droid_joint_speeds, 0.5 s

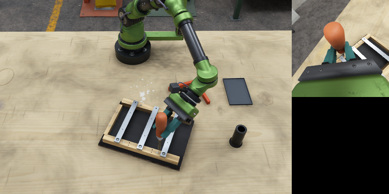R joints -36 43 -13 73 -71 74 -98, 567 105 185, 49 -63 -60, -79 -61 0, 29. Camera 1101 52 983, -64 1 -77, 1 100 0

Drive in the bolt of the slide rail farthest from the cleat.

[-0.01, 0.04, 0.00, -0.06, 0.00, 0.03, -0.02, 1.00]
